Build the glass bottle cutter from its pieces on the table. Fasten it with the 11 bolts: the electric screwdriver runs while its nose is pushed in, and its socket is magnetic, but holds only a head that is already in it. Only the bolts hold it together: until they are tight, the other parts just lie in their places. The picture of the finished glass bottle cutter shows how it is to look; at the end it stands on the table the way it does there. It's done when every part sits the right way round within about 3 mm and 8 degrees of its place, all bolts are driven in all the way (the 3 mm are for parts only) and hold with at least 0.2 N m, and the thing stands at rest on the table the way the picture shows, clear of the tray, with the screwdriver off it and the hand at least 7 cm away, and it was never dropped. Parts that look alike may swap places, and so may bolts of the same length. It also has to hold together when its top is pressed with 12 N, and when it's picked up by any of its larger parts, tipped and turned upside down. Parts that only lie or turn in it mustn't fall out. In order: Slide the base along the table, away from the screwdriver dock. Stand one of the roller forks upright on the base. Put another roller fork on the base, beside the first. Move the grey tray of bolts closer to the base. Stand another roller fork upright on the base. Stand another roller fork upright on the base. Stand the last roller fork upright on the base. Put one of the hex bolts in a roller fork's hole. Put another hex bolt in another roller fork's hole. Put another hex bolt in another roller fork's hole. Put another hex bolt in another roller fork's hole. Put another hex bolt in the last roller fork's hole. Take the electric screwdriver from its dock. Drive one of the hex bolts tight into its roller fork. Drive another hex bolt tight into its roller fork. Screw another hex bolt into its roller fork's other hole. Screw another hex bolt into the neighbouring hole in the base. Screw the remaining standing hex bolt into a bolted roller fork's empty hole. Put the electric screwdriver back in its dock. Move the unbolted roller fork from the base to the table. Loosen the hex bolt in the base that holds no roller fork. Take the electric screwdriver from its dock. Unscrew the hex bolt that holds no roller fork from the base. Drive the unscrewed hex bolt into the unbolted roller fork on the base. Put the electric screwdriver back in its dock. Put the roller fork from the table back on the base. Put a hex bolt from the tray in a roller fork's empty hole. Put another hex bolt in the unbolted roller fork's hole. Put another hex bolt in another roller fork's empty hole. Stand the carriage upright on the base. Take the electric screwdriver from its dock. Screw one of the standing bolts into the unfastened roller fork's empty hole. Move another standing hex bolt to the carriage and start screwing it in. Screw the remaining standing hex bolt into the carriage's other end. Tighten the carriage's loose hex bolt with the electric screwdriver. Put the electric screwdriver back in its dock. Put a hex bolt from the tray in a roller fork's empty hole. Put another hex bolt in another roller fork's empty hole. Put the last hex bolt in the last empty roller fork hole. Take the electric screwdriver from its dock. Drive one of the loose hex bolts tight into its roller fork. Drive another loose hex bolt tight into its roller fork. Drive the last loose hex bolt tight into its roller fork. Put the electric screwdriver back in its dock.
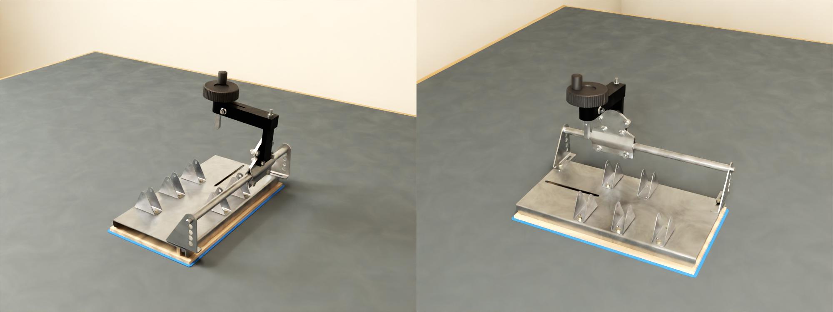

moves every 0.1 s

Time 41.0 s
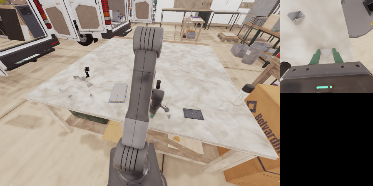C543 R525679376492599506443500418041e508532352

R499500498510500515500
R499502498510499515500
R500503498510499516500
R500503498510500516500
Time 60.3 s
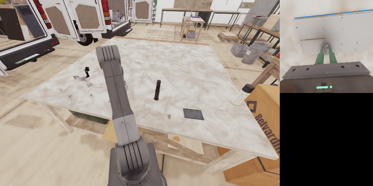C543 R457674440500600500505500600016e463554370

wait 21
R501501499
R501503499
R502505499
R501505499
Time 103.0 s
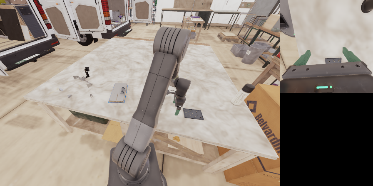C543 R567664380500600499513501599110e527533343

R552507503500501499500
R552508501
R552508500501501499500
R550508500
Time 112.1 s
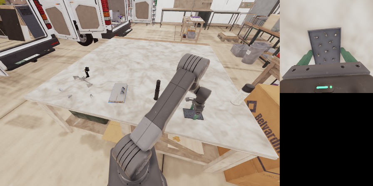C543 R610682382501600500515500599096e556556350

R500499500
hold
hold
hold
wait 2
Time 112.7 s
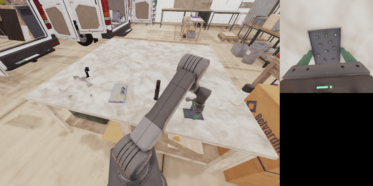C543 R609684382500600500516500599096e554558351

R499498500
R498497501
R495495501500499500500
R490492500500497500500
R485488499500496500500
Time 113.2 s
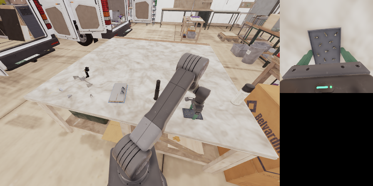C543 R608682382500600499513501599096e554555350

R480485499501495500500
R474482500501494500500
R468482501500492500500
R465484501500491500500
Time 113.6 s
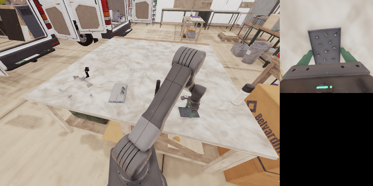C543 R598676382500600500504500600096e547547349

R464487501500491500500
R464487501500491500500
R462487502500490500500
R461488502500490500500
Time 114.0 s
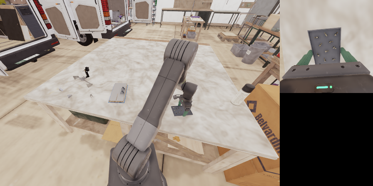C543 R583672383501600500490500599096e537540348

R461490501500490500500
R461492500500491500500
R460493500500491500500
R458494501500490500500
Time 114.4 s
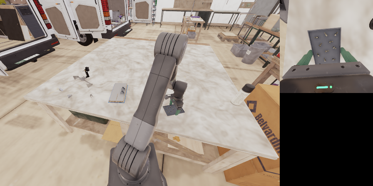C543 R565672385501600500477500597096e525536349

R458495502500490500500
R459496503500491501500
R460496503500491501500
R460495502500490500500
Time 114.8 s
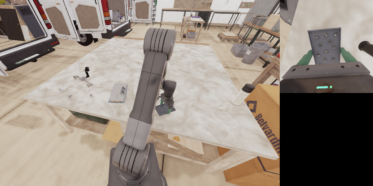C543 R549671386500600500465500594096e515533350

R459495501500490500500
R459496501500491500500
R460499501500491500500
R461501500500490500500
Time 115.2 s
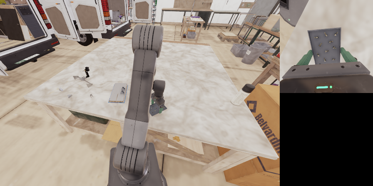C543 R530671387501600500450501587096e505531351

R461502501500490500500
R460503502500491500500
R460505501500491501500
R461506500500490501500
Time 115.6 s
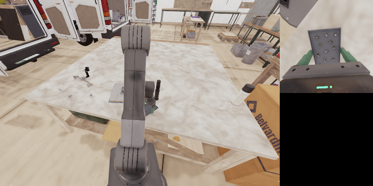C543 R513674388501600500438500579096e495532353

R463506500500490500500
R464507501500491500500
R465507501500492500500
R469507502500493500500
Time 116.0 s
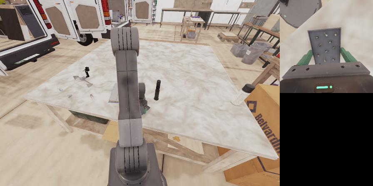C543 R498678389501600500428501569096e484534355

R474506502500493500500
R481504502501495501500
R487503500501497501500
R493502499500498500500
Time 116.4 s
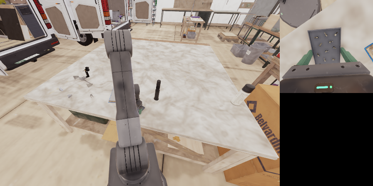C543 R490681390500600501423500564096e479537357

R498501499
hold
R500498499
R500499499
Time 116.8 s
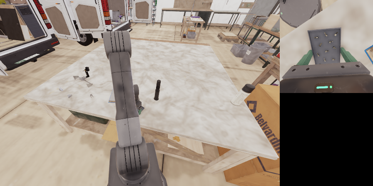C543 R489683390500600500422500563096e478537358

R500500500
R500500500
R500499499
R500498498
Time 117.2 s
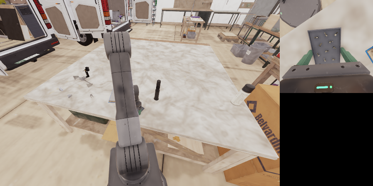C543 R489684390500600500422500563096e478538359

hold
R500497499
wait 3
R500500499500500500514
hold
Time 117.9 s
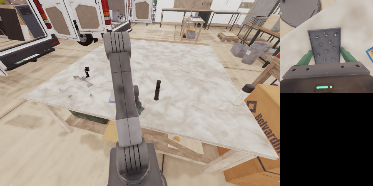C543 R489684390501600500422500563096e477539360

hold
hold
R500498500
R500494500
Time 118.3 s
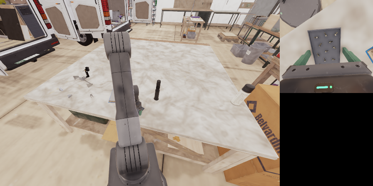C543 R488684390501600500422500563110e477539360

R501489499
R501483498
R500480498
R500483499
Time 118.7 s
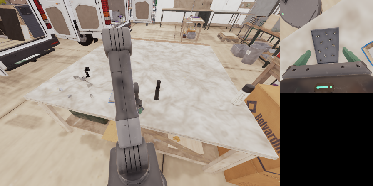C543 R489677390500600500422500563110e478534355

R500488499
hold
hold
R500499499
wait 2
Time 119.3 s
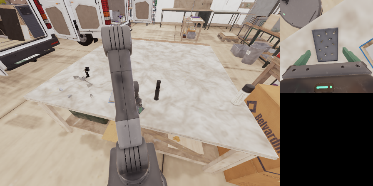C543 R489675390501600500422500563110e479532352

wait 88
R500498499
R499494500
R499490500
R500486499
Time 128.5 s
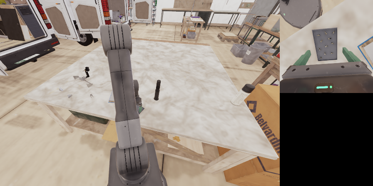C543 R488672390501600500422500563110e479531350

R501485499
R501487499
R500491499
R500495499
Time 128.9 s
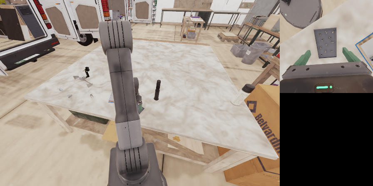C543 R488667390501600500422500563110e480528346

R500498499
hold
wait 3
B502503500
B505509500
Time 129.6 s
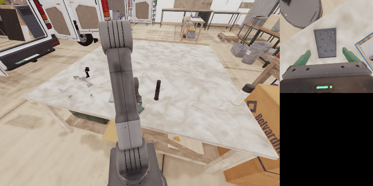C543 R488667391500600500422500563110e479527346

B508516500
B512523500
B516529500
B519535500
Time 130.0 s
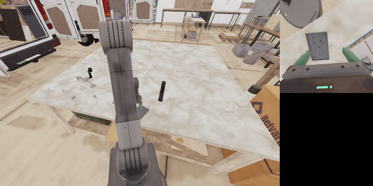C543 R491665394500600500421500562110e485526349

B522541500
B525546500
B528551500
B530555501
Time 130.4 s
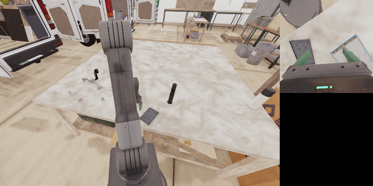C543 R485666389500600500422500563110e479527344

B531558501
B533560500
B534563500
B535564500
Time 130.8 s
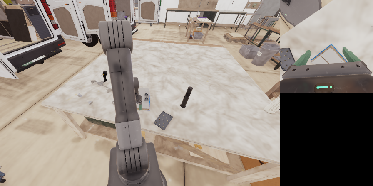C543 R481665391500600500422500562110e476525345

B535564500
B535564500
B534563501
B533561501
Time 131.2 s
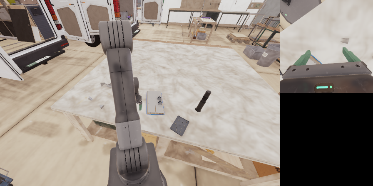C542 R489664392501600500421500561110e482525348

B531558500
B529555500
B527551500
B525546500
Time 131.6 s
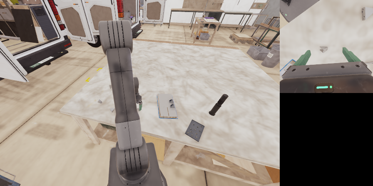C543 R490666389501600500421501561110e485527344

B523541500
B520536500
B516530500
B512523500
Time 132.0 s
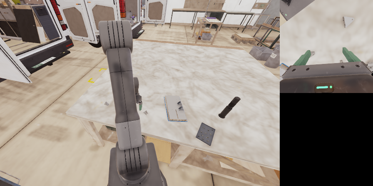C543 R489665391501600500422501562110e481525347

B509516500
B505509500
hold
hold
